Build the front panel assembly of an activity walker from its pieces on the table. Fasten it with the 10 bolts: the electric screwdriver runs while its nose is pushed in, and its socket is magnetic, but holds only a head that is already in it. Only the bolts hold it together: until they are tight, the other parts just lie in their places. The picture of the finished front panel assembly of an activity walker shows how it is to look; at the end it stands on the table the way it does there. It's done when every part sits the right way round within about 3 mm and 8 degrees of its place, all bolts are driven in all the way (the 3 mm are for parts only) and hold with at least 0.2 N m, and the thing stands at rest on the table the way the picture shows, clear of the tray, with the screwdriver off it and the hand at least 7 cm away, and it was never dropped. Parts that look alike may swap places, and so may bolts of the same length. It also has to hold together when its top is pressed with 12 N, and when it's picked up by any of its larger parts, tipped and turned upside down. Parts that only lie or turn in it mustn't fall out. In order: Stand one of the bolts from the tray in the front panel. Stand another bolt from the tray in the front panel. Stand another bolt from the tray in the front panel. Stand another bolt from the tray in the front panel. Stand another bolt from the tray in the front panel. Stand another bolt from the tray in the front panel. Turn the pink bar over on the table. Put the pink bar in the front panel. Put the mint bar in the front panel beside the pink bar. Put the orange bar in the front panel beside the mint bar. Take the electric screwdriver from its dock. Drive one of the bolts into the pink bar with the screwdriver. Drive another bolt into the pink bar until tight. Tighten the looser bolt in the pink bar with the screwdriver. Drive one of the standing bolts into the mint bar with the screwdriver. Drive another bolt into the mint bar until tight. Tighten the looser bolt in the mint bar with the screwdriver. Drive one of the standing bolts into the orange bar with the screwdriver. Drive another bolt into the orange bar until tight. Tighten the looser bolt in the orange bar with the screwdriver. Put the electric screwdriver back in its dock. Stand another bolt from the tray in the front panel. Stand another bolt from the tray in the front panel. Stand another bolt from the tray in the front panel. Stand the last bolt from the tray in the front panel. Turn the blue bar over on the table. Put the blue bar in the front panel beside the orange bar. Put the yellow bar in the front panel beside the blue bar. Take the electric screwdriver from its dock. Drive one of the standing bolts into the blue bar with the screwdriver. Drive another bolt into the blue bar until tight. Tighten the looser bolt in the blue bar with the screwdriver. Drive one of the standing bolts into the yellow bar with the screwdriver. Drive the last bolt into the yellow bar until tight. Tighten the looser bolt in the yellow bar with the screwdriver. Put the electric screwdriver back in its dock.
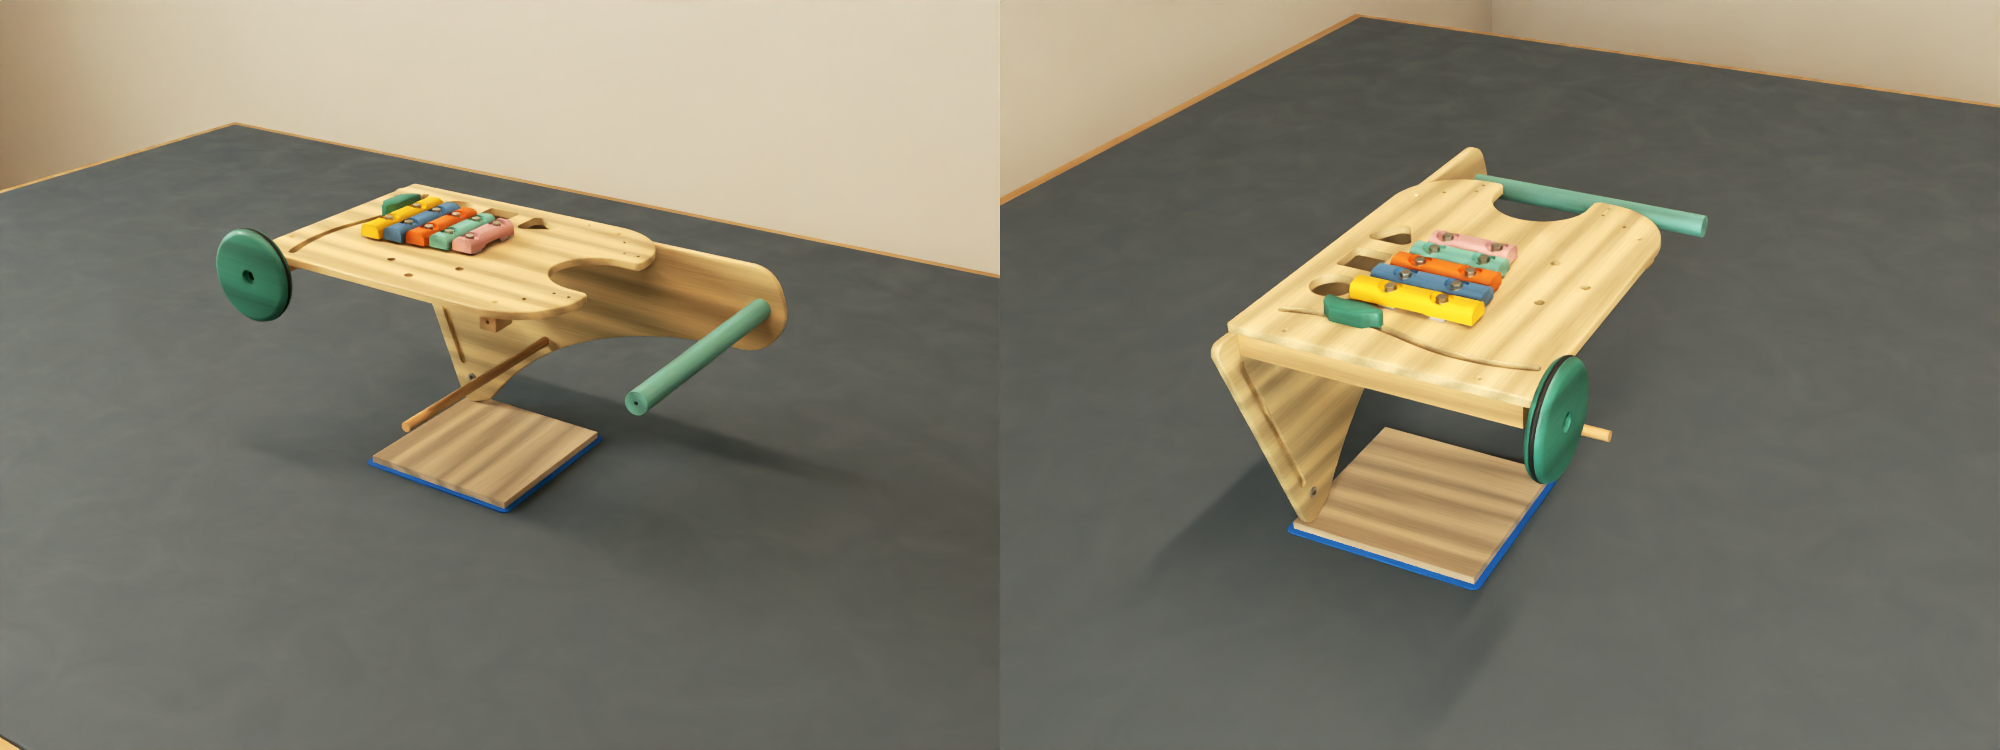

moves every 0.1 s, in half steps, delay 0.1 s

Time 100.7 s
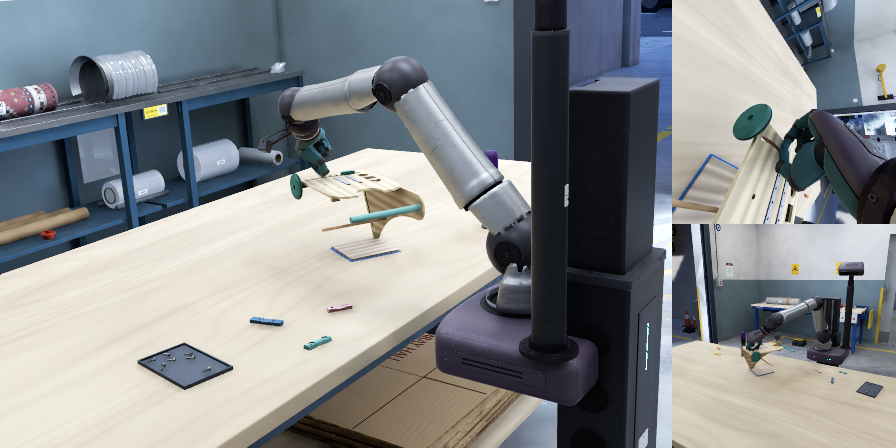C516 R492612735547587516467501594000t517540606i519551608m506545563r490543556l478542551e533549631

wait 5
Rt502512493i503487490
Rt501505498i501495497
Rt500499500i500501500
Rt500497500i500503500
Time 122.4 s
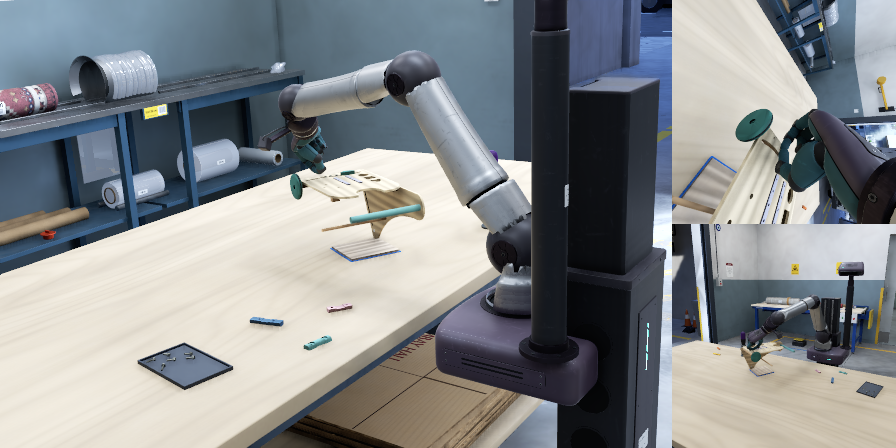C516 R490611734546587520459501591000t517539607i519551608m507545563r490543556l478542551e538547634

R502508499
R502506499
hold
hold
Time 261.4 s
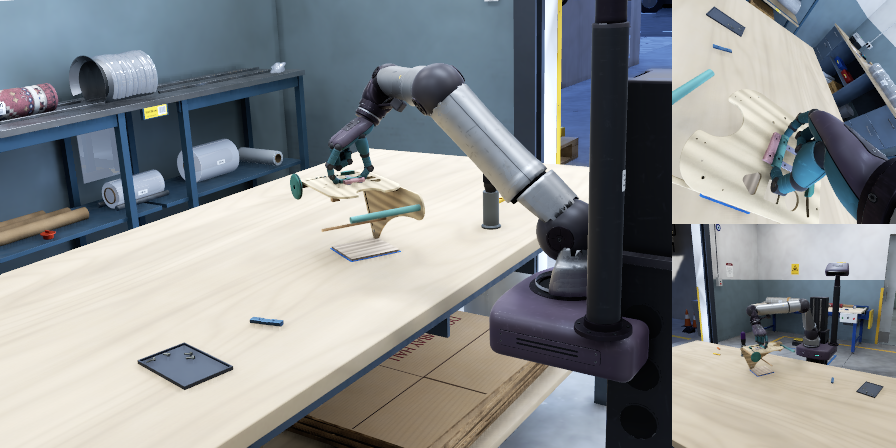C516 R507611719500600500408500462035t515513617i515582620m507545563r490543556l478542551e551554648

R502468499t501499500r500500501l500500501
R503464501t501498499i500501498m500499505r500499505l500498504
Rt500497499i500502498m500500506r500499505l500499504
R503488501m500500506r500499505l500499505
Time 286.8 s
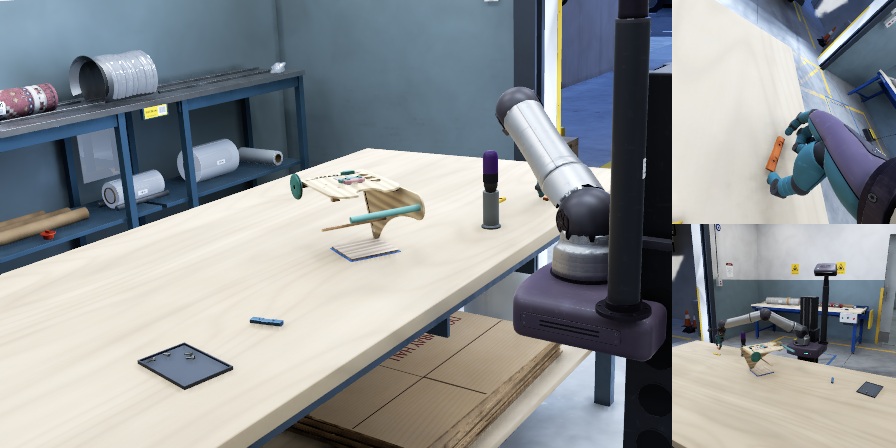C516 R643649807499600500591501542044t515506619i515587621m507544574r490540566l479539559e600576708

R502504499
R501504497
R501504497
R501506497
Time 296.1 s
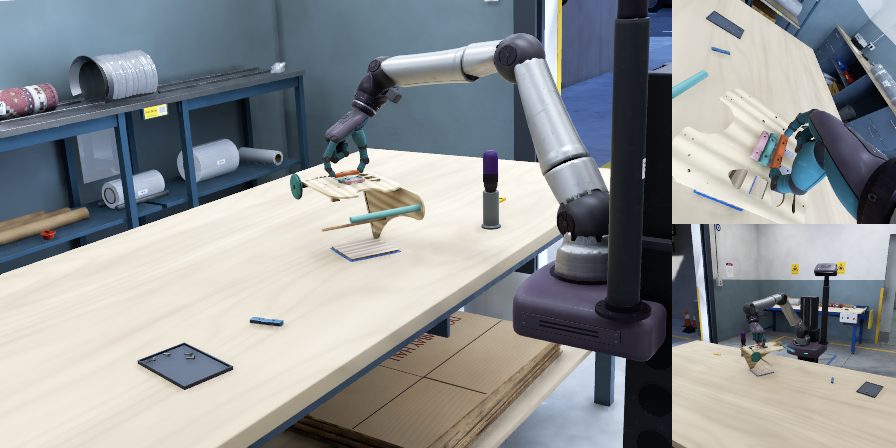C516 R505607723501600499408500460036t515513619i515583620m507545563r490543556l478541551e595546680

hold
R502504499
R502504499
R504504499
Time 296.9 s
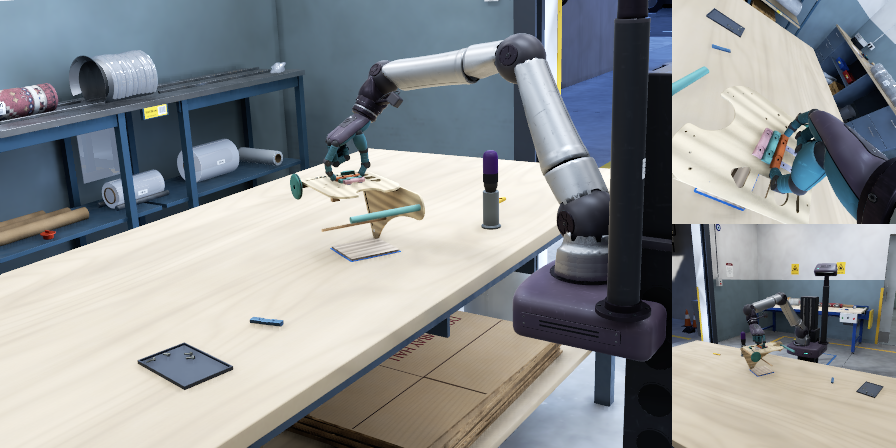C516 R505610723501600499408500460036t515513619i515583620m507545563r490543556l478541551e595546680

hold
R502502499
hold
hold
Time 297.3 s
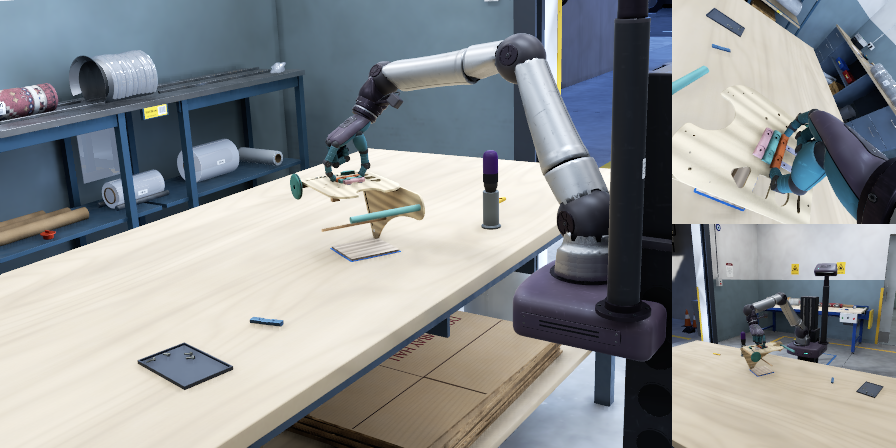C516 R505610723500600499408500460036t515513619i515583620m507545563r490543556l478541551e595546680

R502498499t500502500
hold
hold
hold
hold
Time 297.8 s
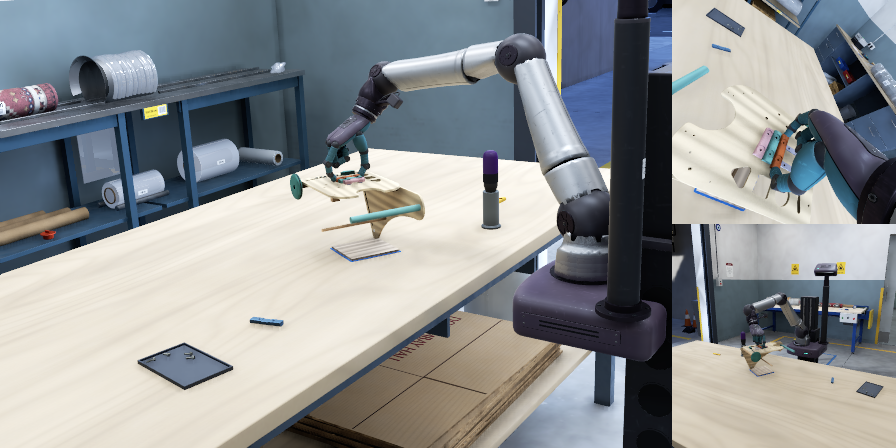C516 R505610723501600499408500460034t515514619i515581620m507545563r490544556l479541551e595546680

hold
hold
hold
hold
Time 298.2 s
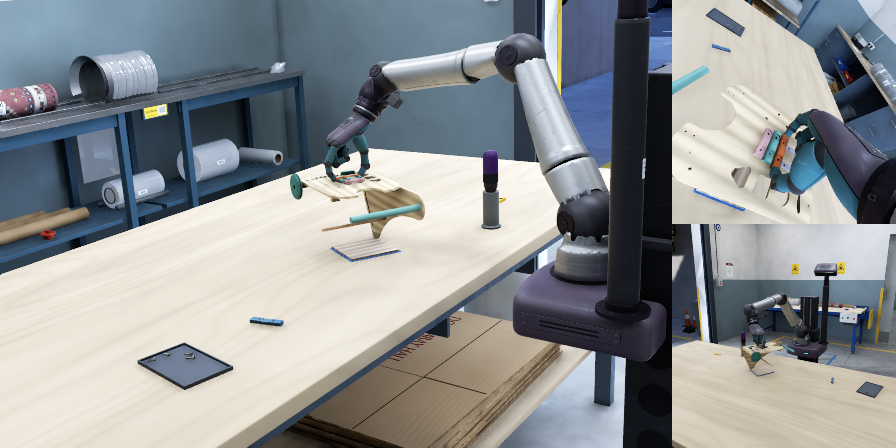C516 R505610723501600499408500460034t515514619i515581620m507545563r490544556l479541551e595546680

hold
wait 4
Rt500500499i500499500m500500501r500499501
R502496499t498500500
R502494499t500500501i500499500m500500499r500501500
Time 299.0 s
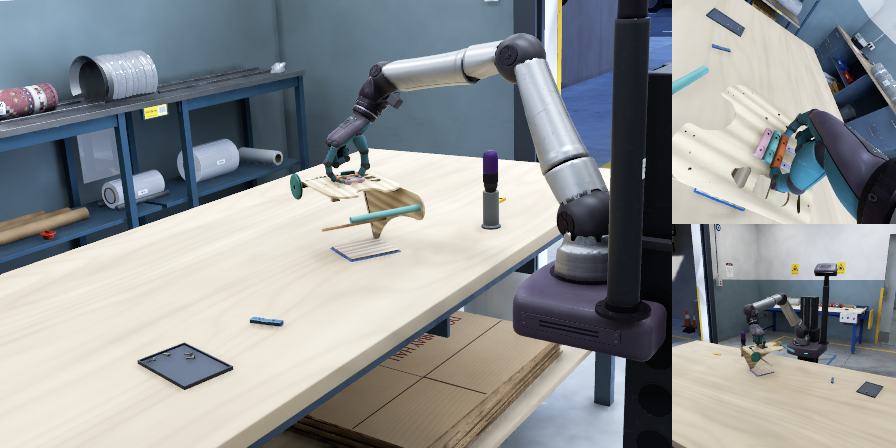C516 R505610723501600499408500460034t515514619i515581620m507545563r490543556l479541551e595546680

R503492501t500501502i500501502m500500499r500501499
R503492501t501500502
R502490499
R502484499
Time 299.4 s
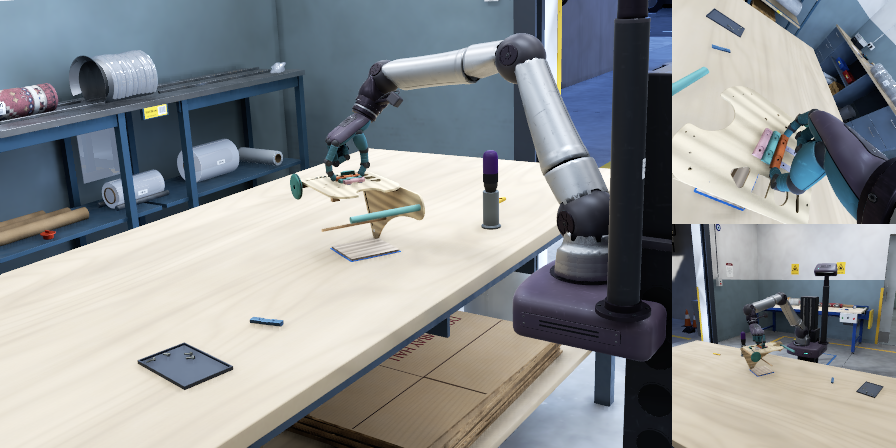C516 R505609723501600499408500460035t515514621i515582622m507545562r490544556l479541551e595546680

R501474497
R502466499t499496500i500503500m500499505r500498504l500499504
R502468499t498494500i500504500m500498507r500499505l500498505
Rt499494500i500505500m500499508r500497507l500498506
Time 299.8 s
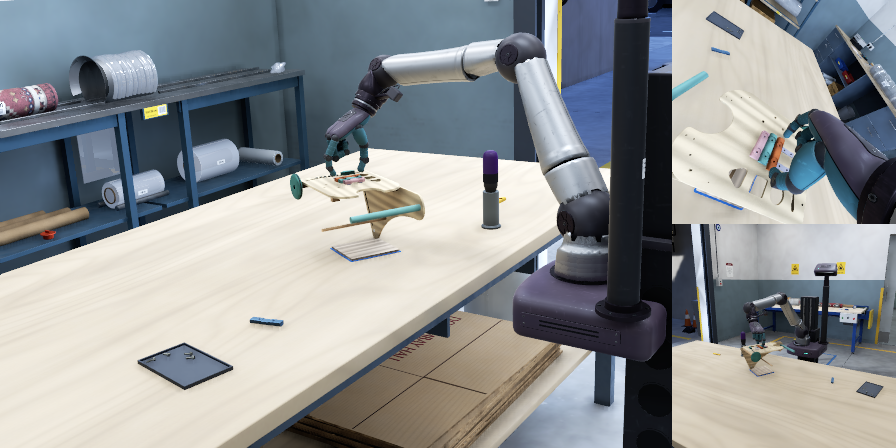C516 R505605723501600499408500460037t514512621i515583622m507544565r490543557l479541553e595545679

Rt499496500m500500506r500498507l500499504
Rt499498500i500502500m500500505r500499505l500500503
Rt501498500r500500503l500500502
Ri500501500
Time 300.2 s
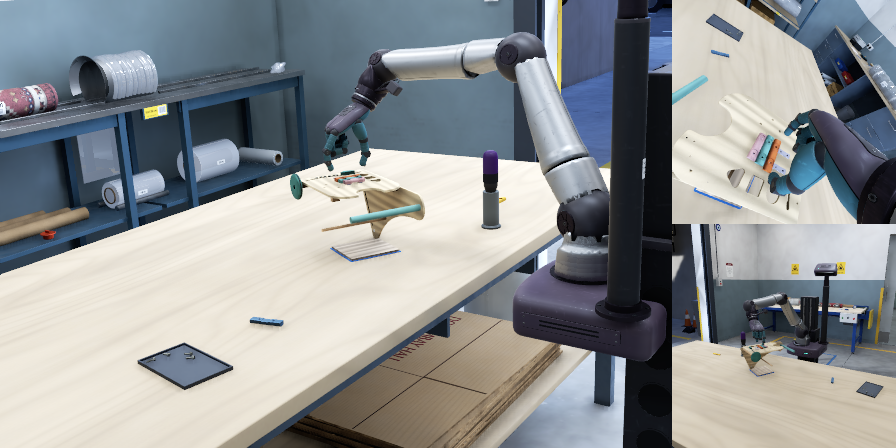C516 R505603723501600499408500460043t513507622i515587622m507544572r490540565l479539558e595545679

hold
hold
Rt499500500
hold
hold
Rt501500500
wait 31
R502494499
R502484499e498488501
R502472499e498474501
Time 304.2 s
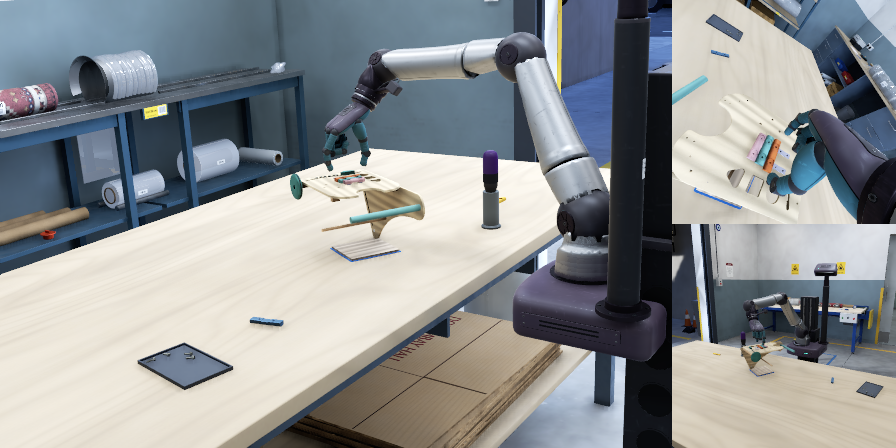C516 R505602723501600499408500460045t515506622i515588622m507543574r490541566l479539559e595545679

R502458499e498456501
R502446499e498446501
R502434499e498434501
R502424499e498424501
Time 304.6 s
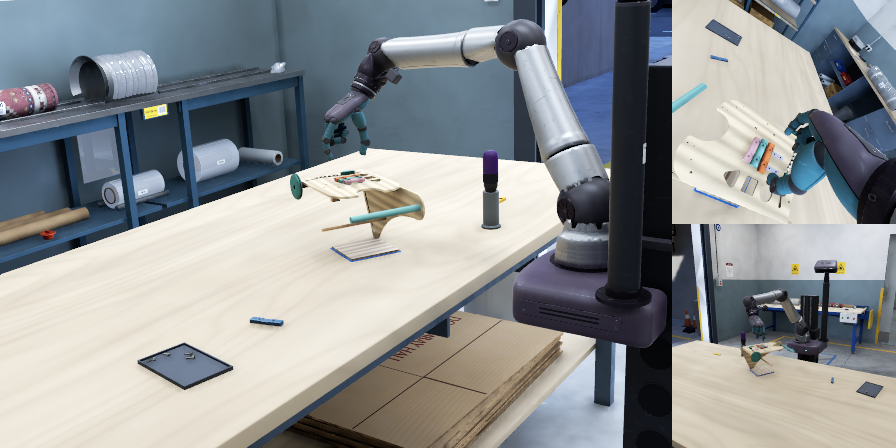C516 R505595723501600499408500460045t515506622i515588622m507543574r490541566l479539559e595539679

R502416499e499416503
R502412499e499406506
R502410499e500396507
R500412500e499388510
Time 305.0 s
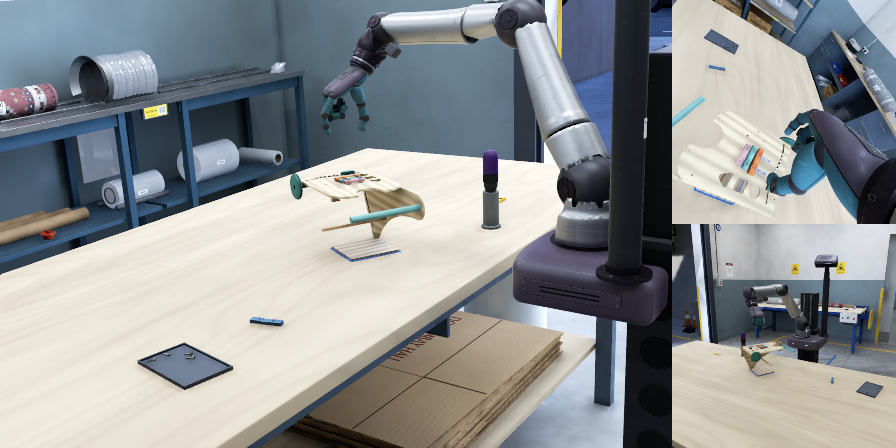C516 R505581723500600500408500461045t515506622i515588622m507543574r490541566l479539559e595528678

R500414500e500382512
R501422502e500378514
R501430502e501378516
R501440502e502382518
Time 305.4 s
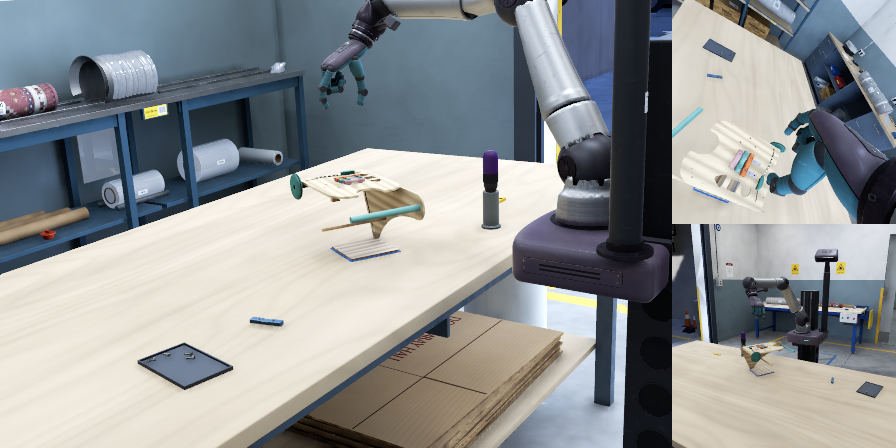C516 R505567723500600500408500461045t515506622i515588622m507543574r490541566l479539559e595518677

R500452500e503392519
R500466500e503406519
Re502424518
Re501444516
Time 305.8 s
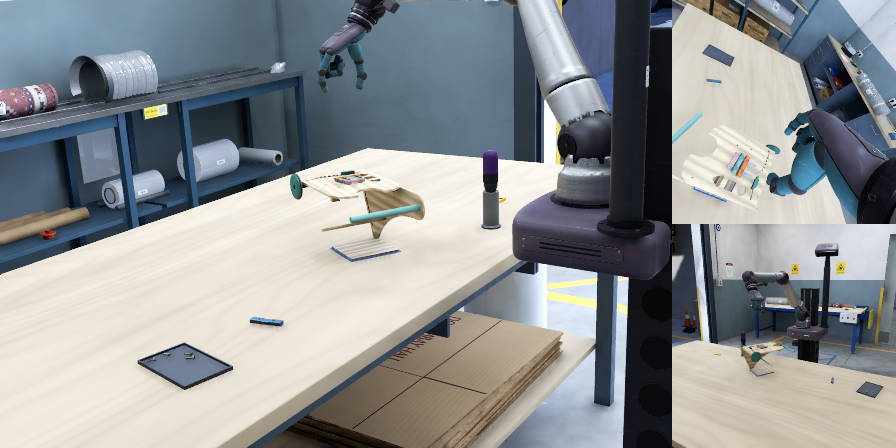C516 R505559723500600500408500461045t515506622i515588622m507543574r490541566l479539559e595506678

Re500462512
hold
hold
hold
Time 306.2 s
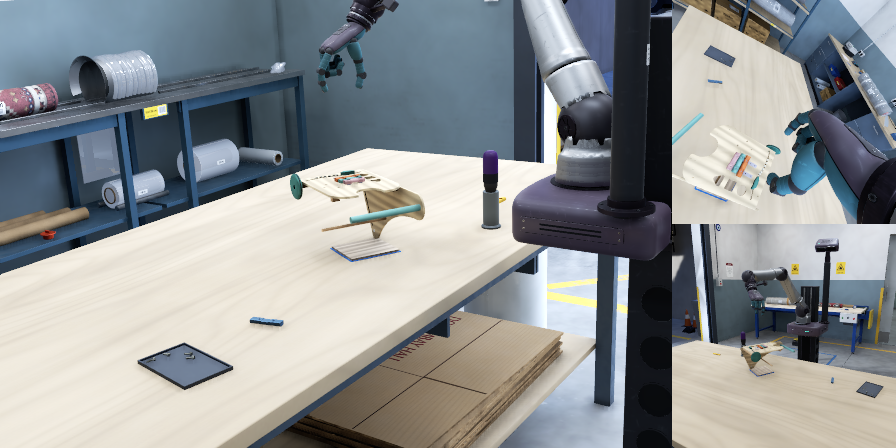C516 R505559723501600499408500460045t515506622i515588622m507543574r490541566l479539559e595501679

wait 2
B500501500
B500508500
B500522500
B500538500
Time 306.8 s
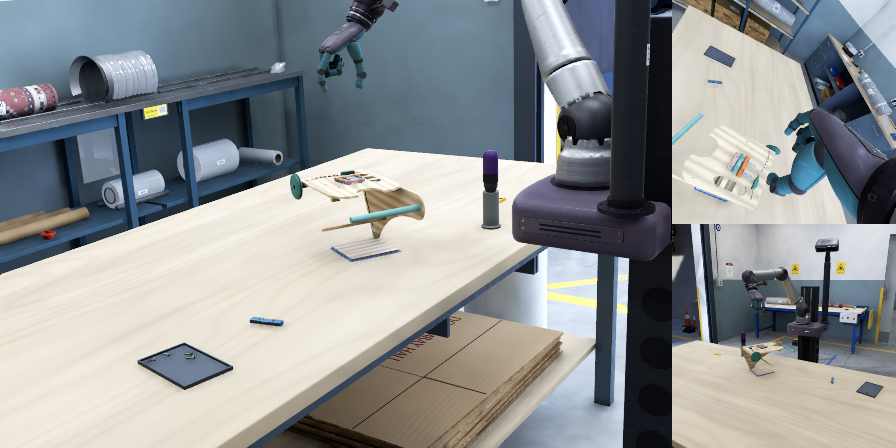C516 R505559722500600499408500460045t515506622i515588622m507543574r490541566l479539559e595501678

B500550500
B500557500
B500558499
B500553499
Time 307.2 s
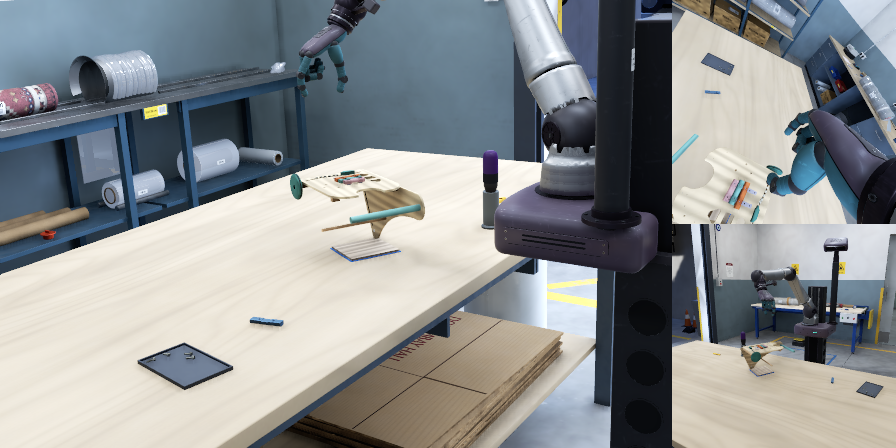C516 R493559706501600499408500460045t515506622i515588622m507543574r490541566l479539559e583501663

B500543500
B500530500
B500514500
hold
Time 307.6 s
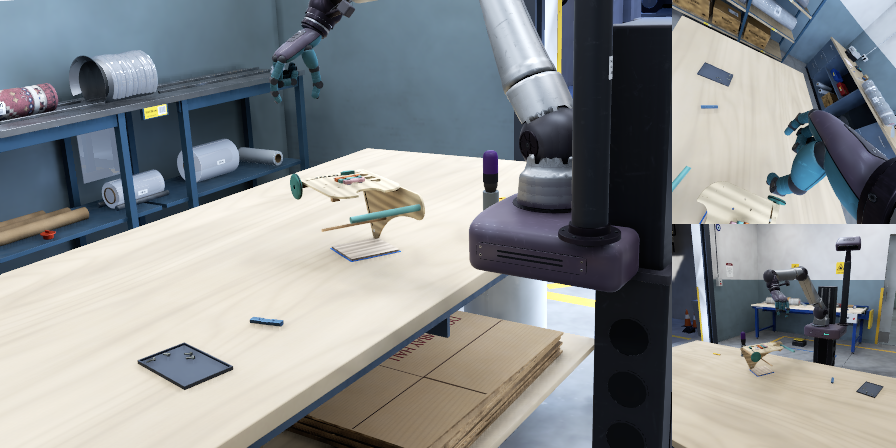C516 R481559691501600499408501460045t515506622i515588622m507543574r490541566l479539559e571501648

hold
hold
hold
hold
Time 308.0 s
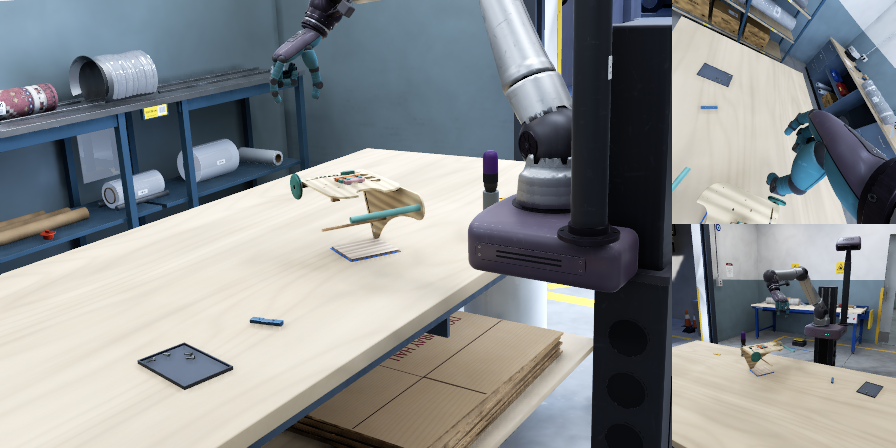C516 R481559691501600499408500461045t515506622i515588622m507543574r490541566l479539559e571501647

hold
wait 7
Rt499500500
Rt500498501i500503501m499500504r500499501
Rt501493502i502508503m499501519r500498512l500499504
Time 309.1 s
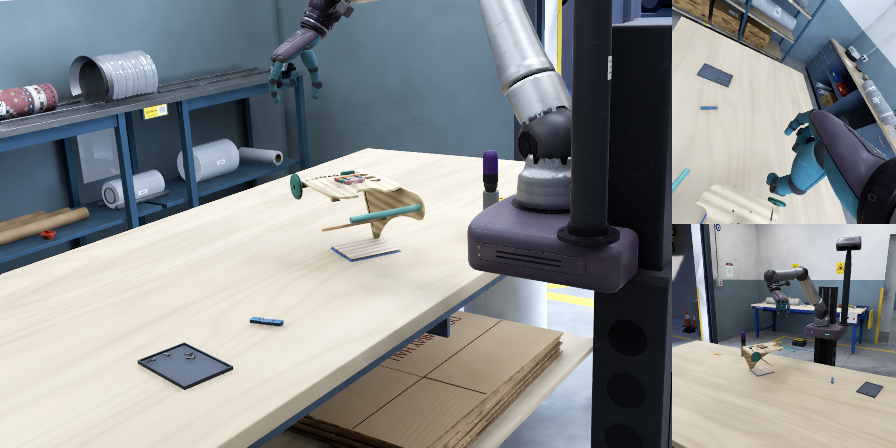C516 R481559691501600499408500461045t515506622i515588622m507543574r490541566l479539559e571501647

Rt501487502i504513502m498519540r498509538l501498523
Rt502486501i505511501m498550545r497538553l497521545
Rt500489499m499560531r496564542l492556541
Ri502505500m500545511r498557518l492562520
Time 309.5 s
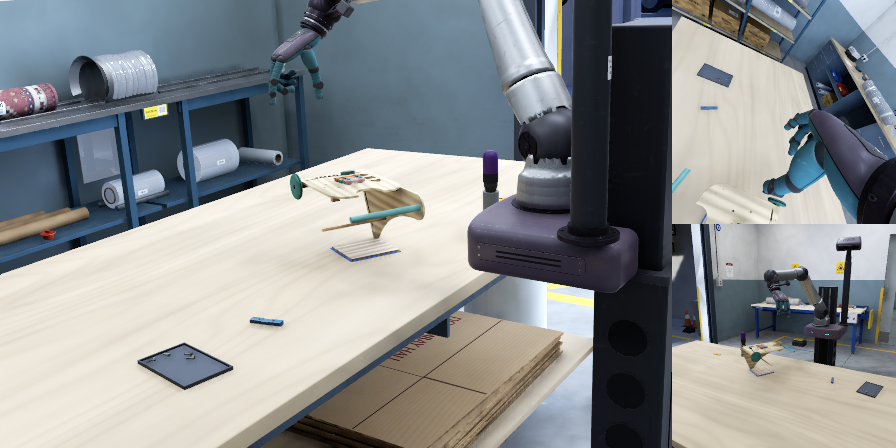C516 R481559691501600499408500461072t516494624i519601625m504561614r489548604l480538584e571501647

Rm500521500r501527502l496541500
Rm500506499r501512498l500519493
Rl500508496
hold
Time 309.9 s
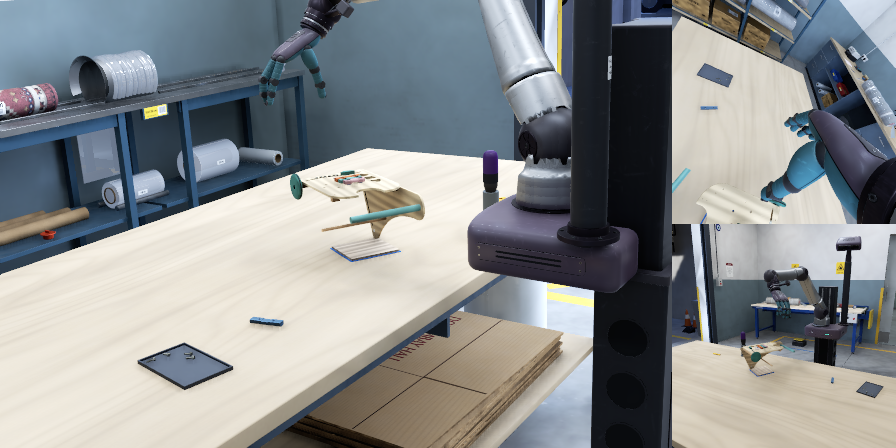C516 R481559691501600499408500460096t515488623i521606624m504606625r487604622l472601604e571501647

hold
R517498508500504500500
R538498521500510500500t500504501i500497501m500497500r500498500l500498501
R567506537500520500500t500518502i500484501m500487500r500488500l501491505
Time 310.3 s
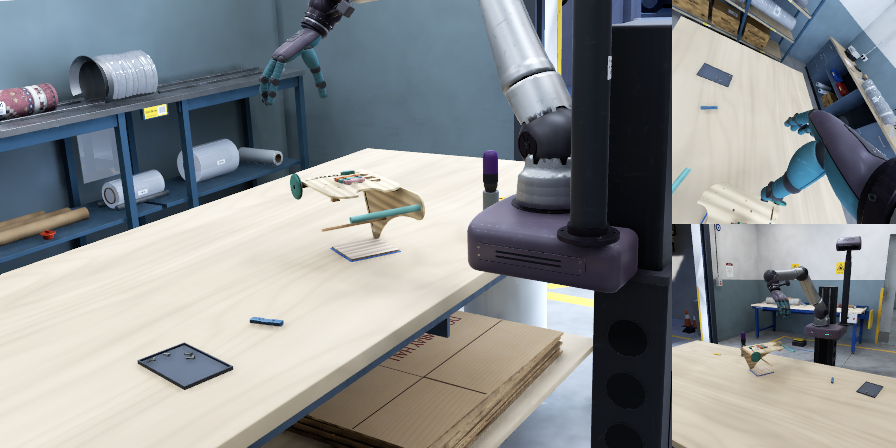C516 R483559692501600499407500463096t515489623i521605624m504606625r487606622l472604602e572500647

R590518549500530500500
R606530555500538500500i500488500m500488500r500489500
R612536558500542500500i500495500m500495500r500491500l500496502
R612538558500544500500m500495500r500496500l500496502
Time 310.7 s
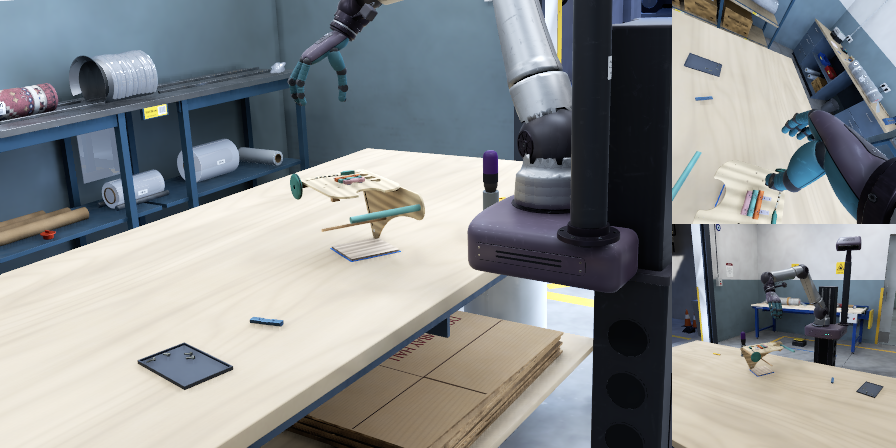C516 R497562700500600499402500479070t515505625i521589625m504592625r487594622l473595607e579497644

R611540559500544500500m500496500r500496500l500495502
R608540558500542500500m500497500
R610540557500542500500
R609538560502542499500
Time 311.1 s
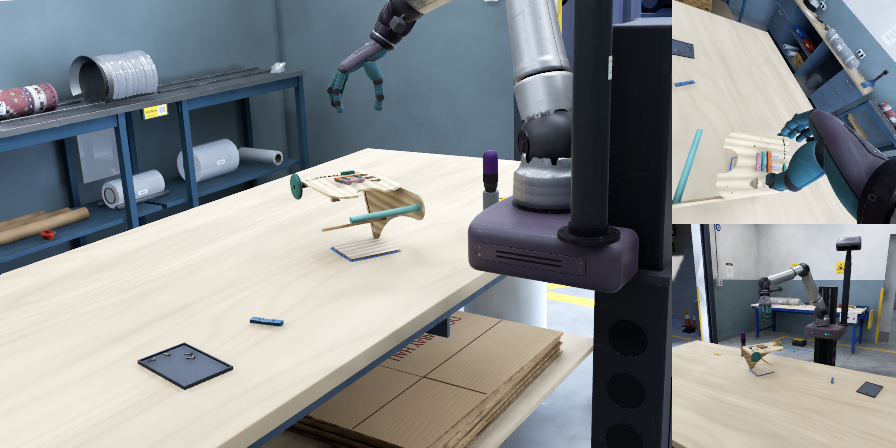C516 R516569710500600499400500505066t515506625i521587625m504588625r487589622l473590609e586494640

R610538562502544499500
R610538562502544499500
R612538560500542500500
R613538559500542500500
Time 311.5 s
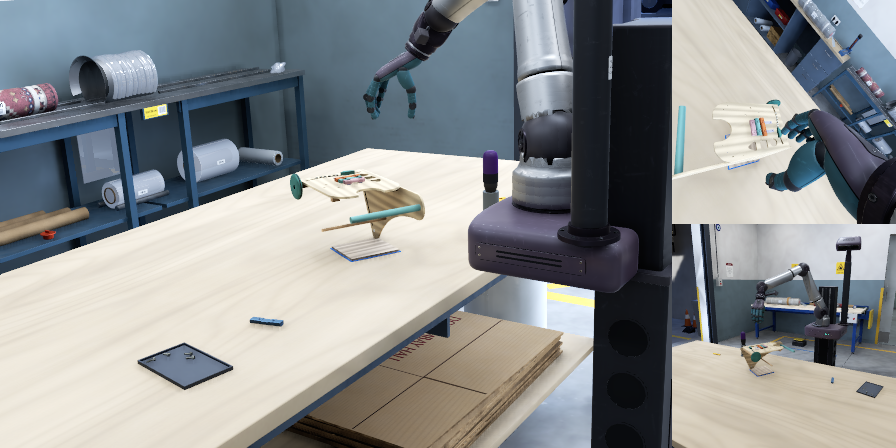C516 R537577723500600499406500533066t515506625i521587625m504587625r487588622l473590609e592493639

R612538560500542500500
R613540559502542499500
R616540560502542499500
R616538560500544500500
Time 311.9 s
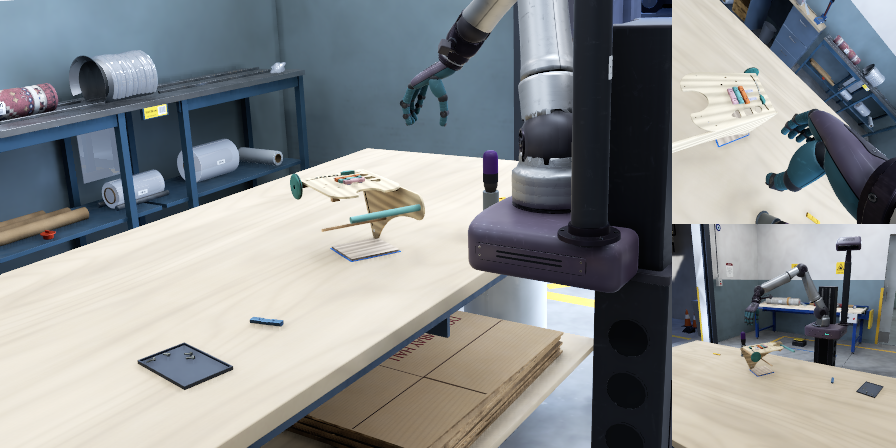C516 R557584733500600499417500556066t515506625i521587625m504587625r487588622l473590609e596495642

R613536559500544500500
R611536559500542500500
R610540557502540499500
R600538554502538499500
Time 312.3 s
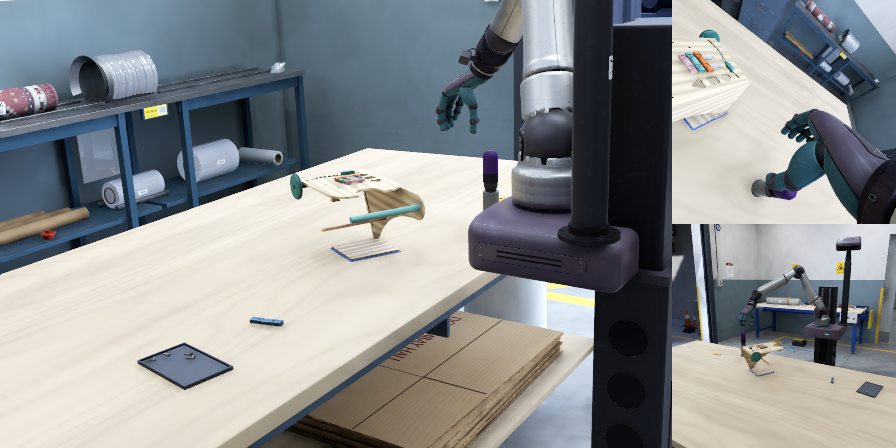C516 R574590743499600498432501573066t515506625i521587625m504587625r487588622l473590609e598497646

R589534547502534499500
R567530537502528499500
R548528526500518500500
R530520513502510499500
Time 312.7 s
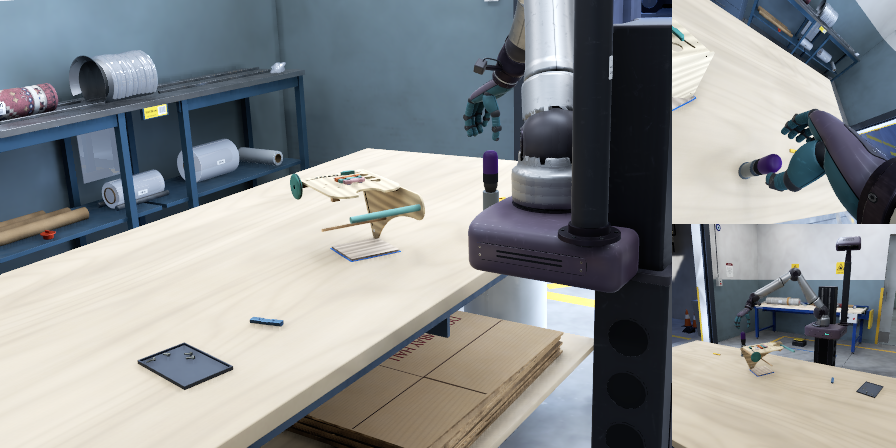C516 R588596751499600499447501585066t515506625i521587625m504587625r487588622l473590609e601501652

R518512505
R509504499502502499500
hold
hold
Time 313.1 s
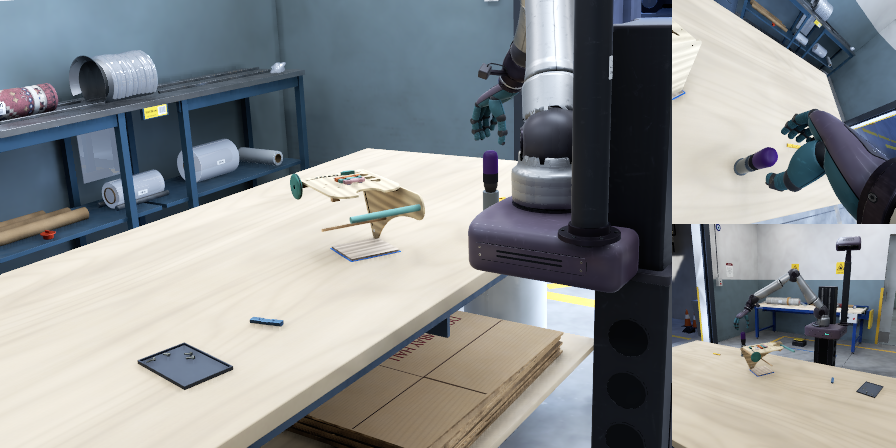C516 R591599752500600499450500587066t515506625i521587625m504587625r487588622l473590609e602503654

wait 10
R499506498
R499526498
R501552497
R501574494
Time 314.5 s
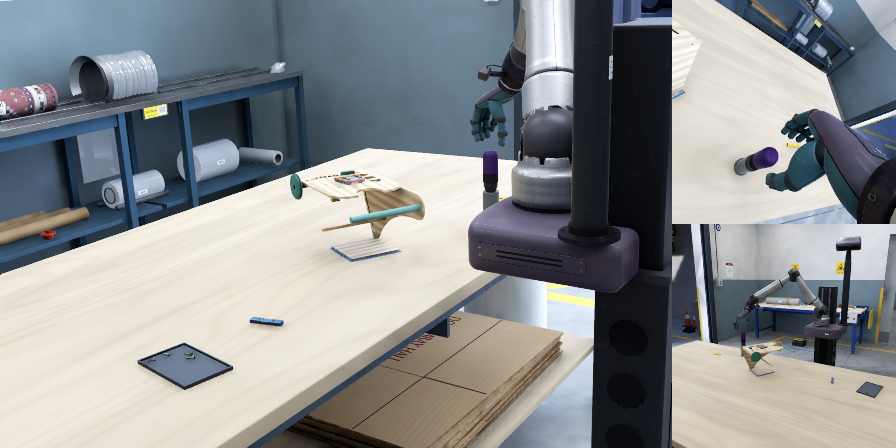C516 R591601752500600499450500587066t515506625i521587625m504587625r487588622l473590609e603504655

R501582494
R499580496
R501568497
R499550498
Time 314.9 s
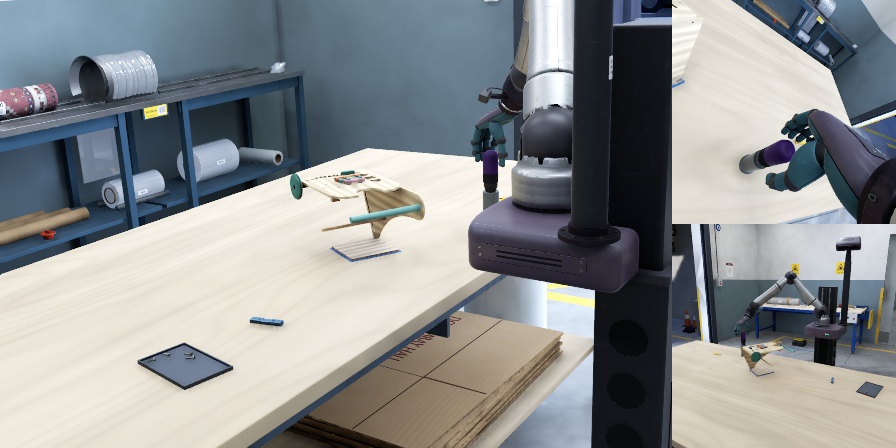C516 R591613752500600499450501587066t515506625i521587625m504587625r487588622l473590609e606508660

R501534497
R499520498
R499512498
hold
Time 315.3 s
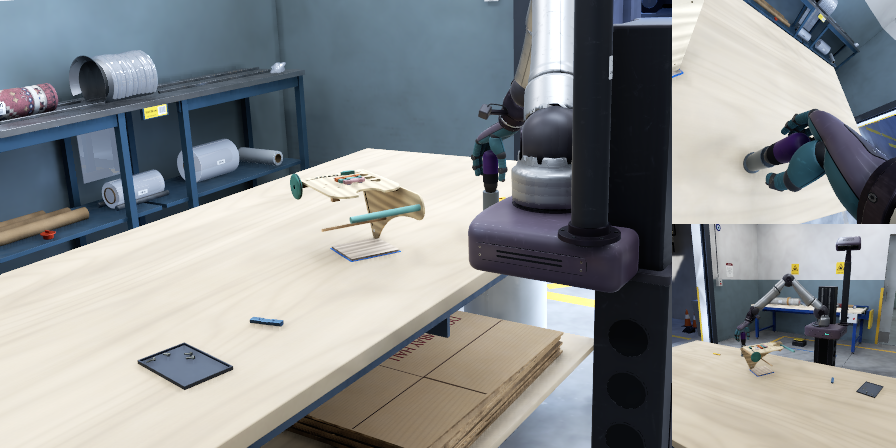C516 R591621752500600499450501587066t515506625i521587625m504587625r487588622l473590609e608512663

hold
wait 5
R501500497
R501502494
R501504494
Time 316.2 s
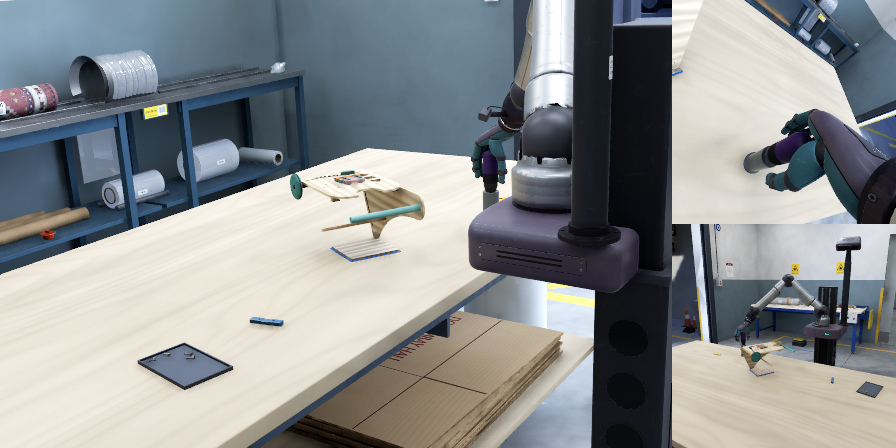C516 R591622752500600499450500587066t515506625i521587625m504587625r487588622l473590609e609513663

R501506497
R499506498
R499506498
R499504498
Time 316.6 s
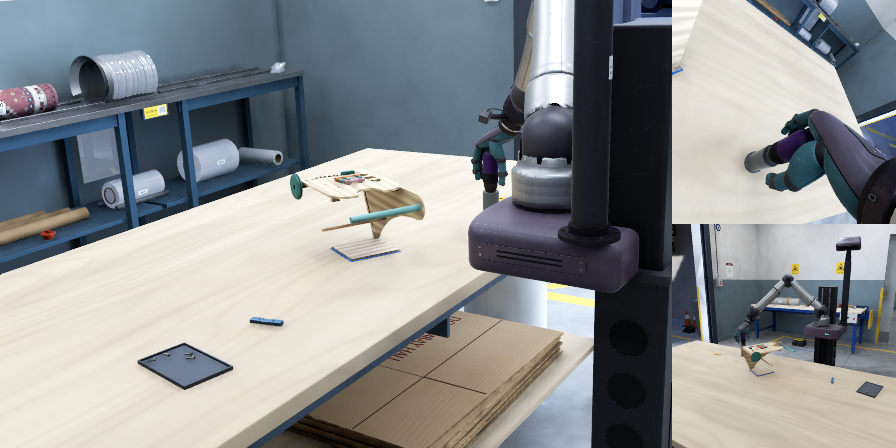C516 R591623752500600499450500587066t515506625i521587625m504587625r487588622l473590609e609513664

R501504497
R501504497
R501504497
R501504497
